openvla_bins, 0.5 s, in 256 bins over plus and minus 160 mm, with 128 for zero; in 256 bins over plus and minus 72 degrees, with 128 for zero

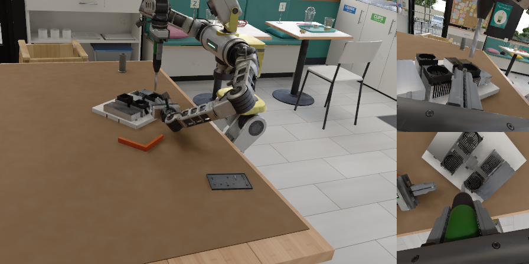R -177 -332 1844, -11 89 44, -38 -44 81, 37. L -172 -131 1832, -38 -45 81, 92 -8 39, 2. Base. Camera 818, 11 -89 -44

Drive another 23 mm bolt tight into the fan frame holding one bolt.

140 141 61 128 128 128 0 128 128 128 128 128 128 11 128 128 128
